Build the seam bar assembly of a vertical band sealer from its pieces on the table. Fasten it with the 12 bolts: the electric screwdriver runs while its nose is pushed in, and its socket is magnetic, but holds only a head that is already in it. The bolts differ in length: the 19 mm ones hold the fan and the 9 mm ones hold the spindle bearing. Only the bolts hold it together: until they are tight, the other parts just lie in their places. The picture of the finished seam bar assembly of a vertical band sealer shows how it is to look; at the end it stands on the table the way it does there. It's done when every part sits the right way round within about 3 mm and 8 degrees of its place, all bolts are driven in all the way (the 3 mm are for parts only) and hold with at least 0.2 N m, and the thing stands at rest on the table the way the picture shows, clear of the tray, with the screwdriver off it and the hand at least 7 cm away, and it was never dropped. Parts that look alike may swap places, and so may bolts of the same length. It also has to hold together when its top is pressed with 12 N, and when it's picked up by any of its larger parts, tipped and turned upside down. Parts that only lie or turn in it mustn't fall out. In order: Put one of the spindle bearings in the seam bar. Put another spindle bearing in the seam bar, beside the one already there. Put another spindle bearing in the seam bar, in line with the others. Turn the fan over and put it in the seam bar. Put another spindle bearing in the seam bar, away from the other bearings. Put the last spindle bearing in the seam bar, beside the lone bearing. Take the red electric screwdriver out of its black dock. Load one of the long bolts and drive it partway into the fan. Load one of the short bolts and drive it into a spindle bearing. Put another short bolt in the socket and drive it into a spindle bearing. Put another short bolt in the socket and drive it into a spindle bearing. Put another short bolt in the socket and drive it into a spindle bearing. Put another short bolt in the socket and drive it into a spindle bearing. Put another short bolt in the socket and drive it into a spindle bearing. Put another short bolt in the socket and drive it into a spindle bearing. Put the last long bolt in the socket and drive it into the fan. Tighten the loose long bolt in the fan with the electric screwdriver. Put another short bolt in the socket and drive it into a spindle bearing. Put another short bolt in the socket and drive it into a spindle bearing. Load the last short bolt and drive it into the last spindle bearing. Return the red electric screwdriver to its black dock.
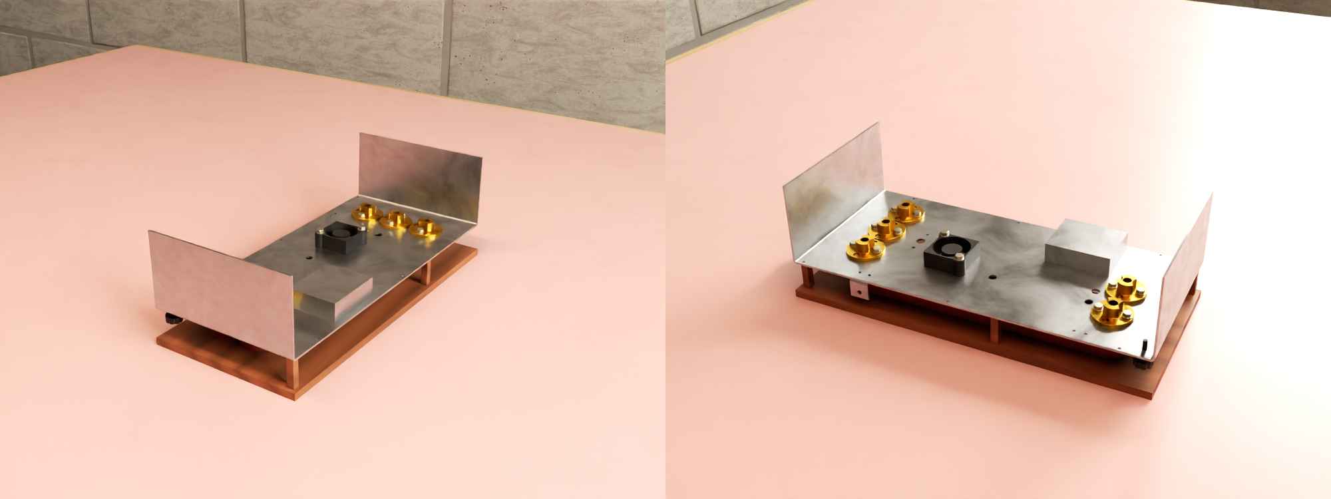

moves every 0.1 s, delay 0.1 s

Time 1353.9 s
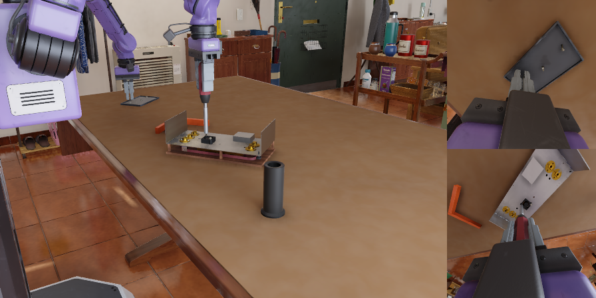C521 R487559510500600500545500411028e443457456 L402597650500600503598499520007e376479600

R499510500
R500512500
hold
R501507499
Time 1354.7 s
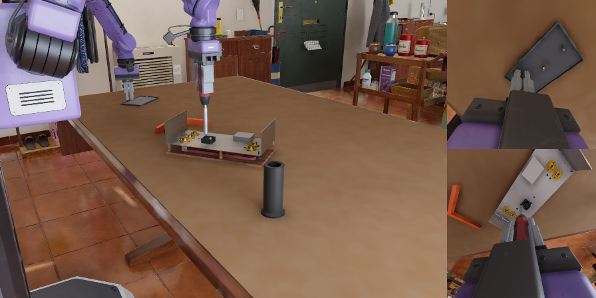C521 R487560510500600500545500411028e444457457 L402597650500600503598499520007e376479600

hold
R500506500
hold
hold
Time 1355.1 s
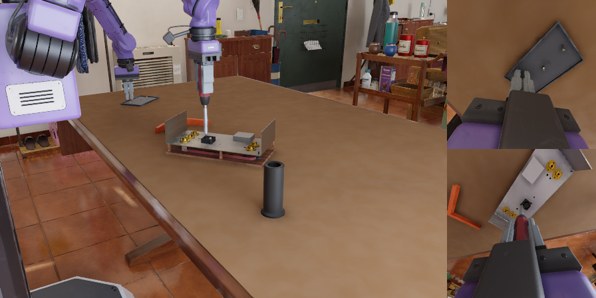C521 R487561510500600499545500411028e444457457 L401597650500600503598499520007e376479600

hold
R500506499
hold
R500507500
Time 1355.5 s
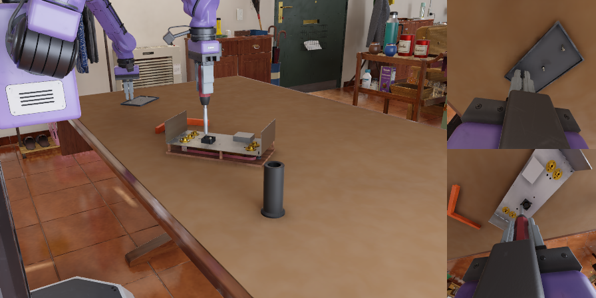C521 R487561510500600500545500411028e444457457 L402597650500600503598499520007e376479600

hold
R500506500
hold
hold
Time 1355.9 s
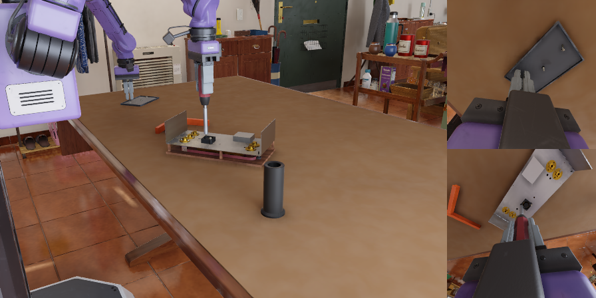C521 R487561510500600499545500411028e444457457 L402597650500600503598499520007e376479600

hold
R500507499
hold
hold
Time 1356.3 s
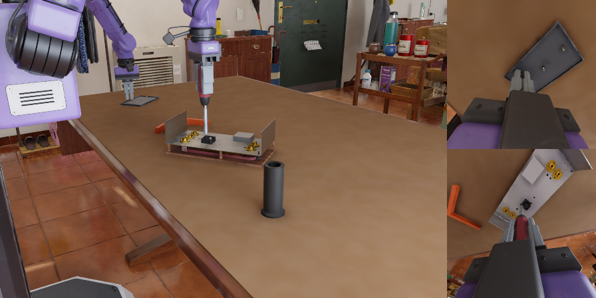C521 R487561510500600500545500411028e444457457 L401597650500600503598499520007e376479600

hold
R501506500
hold
hold
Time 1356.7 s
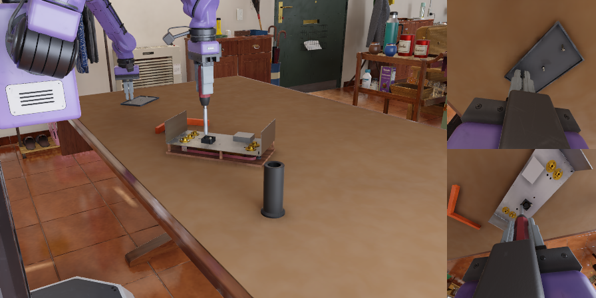C521 R487561510500600500545500411028e444458457 L402597650500600503598499520007e376479600

Re494500509
hold
hold
hold
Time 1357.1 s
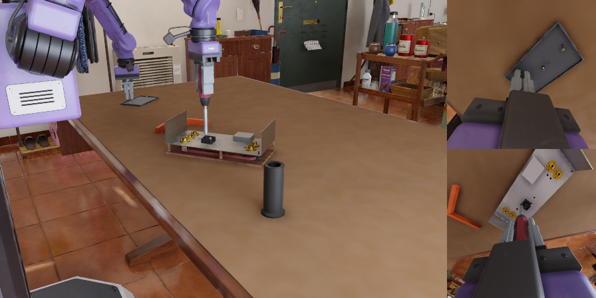C521 R487561510500600500545500411028e442457459 L402597650500600503598499520007e376479600

hold
hold
R500506499
hold
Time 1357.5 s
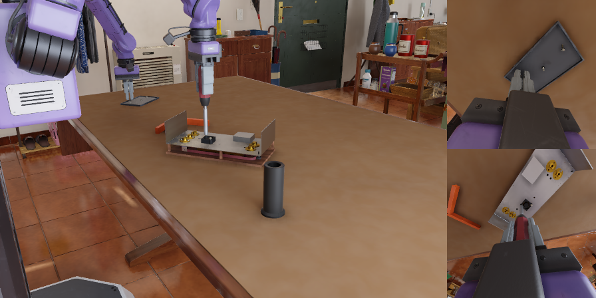C521 R487561510500600500545500411028e442457459 L402597650500600503598499520007e376479600

R500506500
hold
hold
hold
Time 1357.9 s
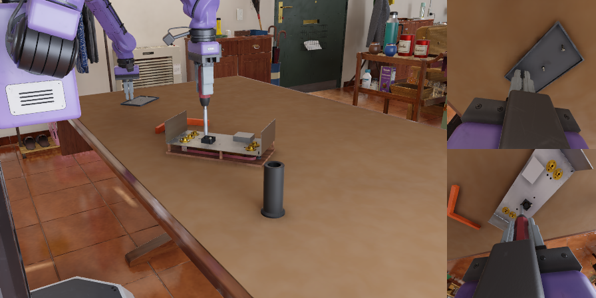C521 R487561510500600499545500411028e442457459 L402597650500600503598499520007e376479600

R500507499
hold
R500506499
hold
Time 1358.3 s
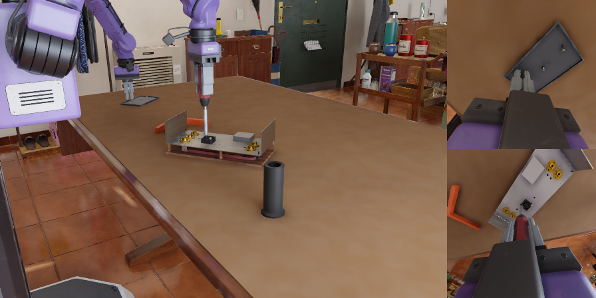C521 R487562510500600500545500411028e442457459 L401597650500600503598499520007e376479600

R501506500
hold
hold
hold
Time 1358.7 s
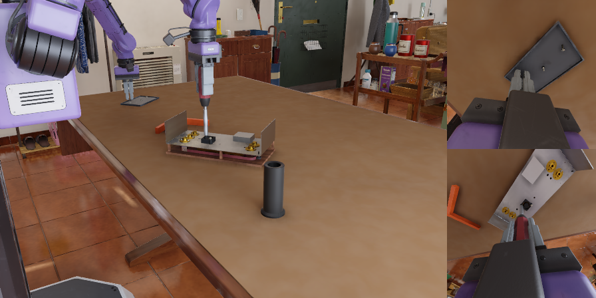C521 R487562510500600500545500411028e442457459 L401597650500600503598499520007e376479600

R500506500
hold
R500507499
hold
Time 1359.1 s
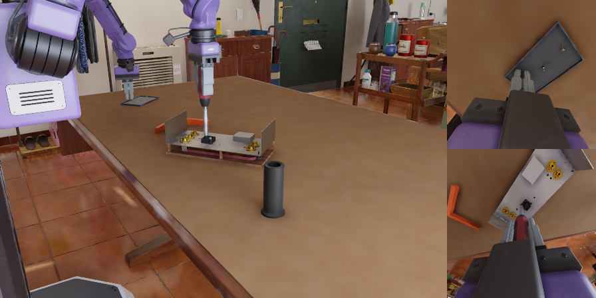C521 R487562510500600499545500411028e442457459 L402597650500600503598499520007e376479600

R500506499
hold
R501506500
hold
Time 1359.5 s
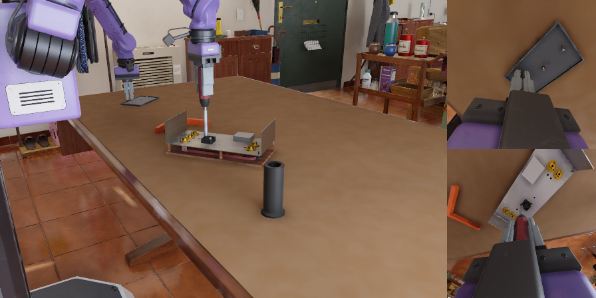C521 R487562510500600500545500411028e442457459 L402597650500600503598499520007e376479600

hold
R500506500
hold
hold
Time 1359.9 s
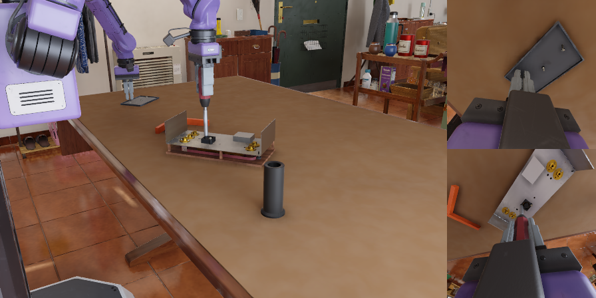C521 R487562510500600499545500411028e442458460 L402597650500600503598499520007e376479600

R500506499
hold
hold
R501507500
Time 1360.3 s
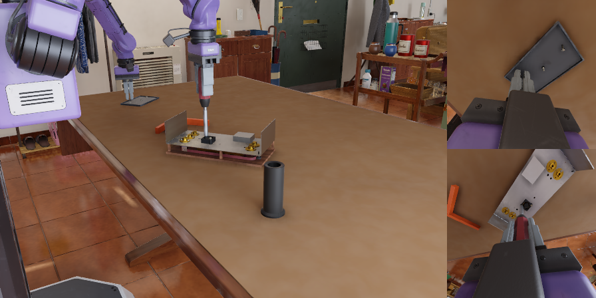C521 R487562510500600500546500411028e442457459 L402597650500600503598499520007e376479600

hold
R500506500
hold
hold
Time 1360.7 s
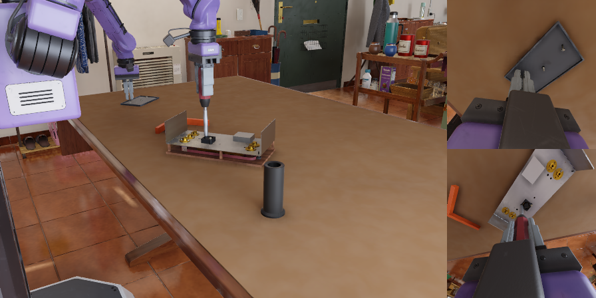C521 R487562510500600500545500411028e442458459 L401597650500600503598499520007e376479600

hold
hold
hold
Re498502506
